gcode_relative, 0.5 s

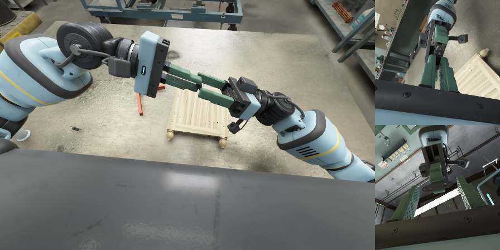R 415 -8 1018, 0 94 34, -94 -12 32, 66. L 414 12 1023, -2 -94 -35, -33 33 -88, 9. Base. Head 5 63. Camera 192 6 1247, 46 4 -89, 10 -100 0

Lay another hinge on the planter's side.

T1 G91 G1 X-0.4 Y-7.1 Z-3.0
T2 G91 G1 X0.0 Y0.0 Z0.0 A0.0 B0.0 C0.0 S5.7
